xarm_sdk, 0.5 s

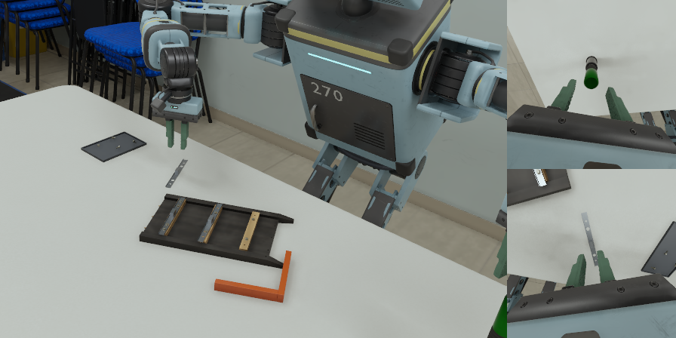R 428 -273 848, 0 0 -100, 47 -88 0, 22. L 570 545 1001, 0 0 -100, -33 -94 0, 56. Base. Camera 1244 572 1461, -70 -51 -50, -63 77 8
right.set_servo_cartesian([427.6, -273.3, 848.4, 179.9, 0.2, 28.3])
right.set_gripper_position(170)
left.set_servo_cartesian([569.9, 544.9, 1000.9, -179.8, 0.0, -19.2])
left.set_gripper_position(433)
base.move(0.0, 0.0, 0.0)

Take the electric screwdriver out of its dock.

right.set_servo_cartesian([427.7, -273.1, 848.4, 179.9, 0.2, 28.3])
left.set_servo_cartesian([570.4, 544.8, 923.0, -179.8, 0.0, -19.1])
base.move(-0.1, 0.1, 0.0)
